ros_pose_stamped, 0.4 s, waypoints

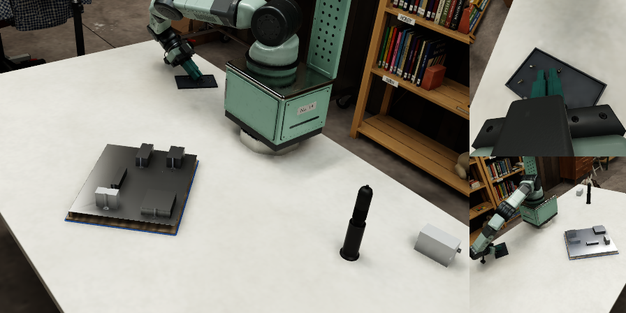R -24 -440 788, -23 79 -57, 96 28 0, 6. Camera 1040 1032 1687, -54 -62 -57, -78 62 7
pose: {position: {x: -0.0244, y: -0.4399, z: 0.7881}, orientation: {x: -0.533, y: -0.709, z: -0.278, w: 0.369}}
gripper: {position: 0.0062}

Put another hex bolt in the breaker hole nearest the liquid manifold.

pose: {position: {x: 0.0157, y: -0.4240, z: 0.8185}, orientation: {x: -0.494, y: -0.755, z: -0.240, w: 0.358}}
gripper: {position: 0.0035}
